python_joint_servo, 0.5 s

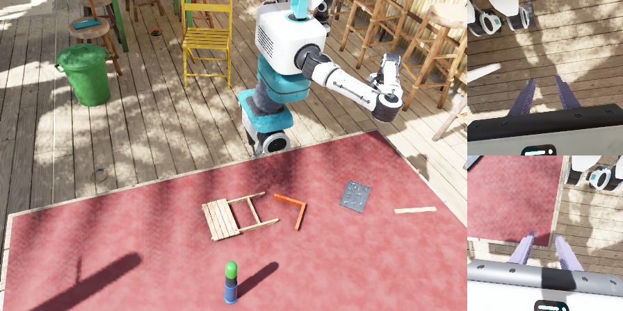R joints 79 67 -80 124 86 -92 56, 370 -279 168, 1 0 -100, 0 100 0, 51. L joints 59 64 -57 124 82 -102 56, 371 279 169, 0 0 -100, 0 100 0, 49. Torso joints 374. Base. Camera -644 -1285 1186, 23 66 -72, 95 -31 1
right.servo_j([1.377, 1.173, -1.390, 2.168, 1.508, -1.608, 0.985])
right.gripper.move(0.051)
left.servo_j([1.037, 1.109, -0.988, 2.160, 1.431, -1.775, 0.975])
left.gripper.move(0.049)
torso.move(0.374)
base.move(0.000, 0.000, 0.000)

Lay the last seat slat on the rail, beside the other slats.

right.servo_j([1.377, 1.170, -1.390, 2.167, 1.508, -1.610, 0.988])
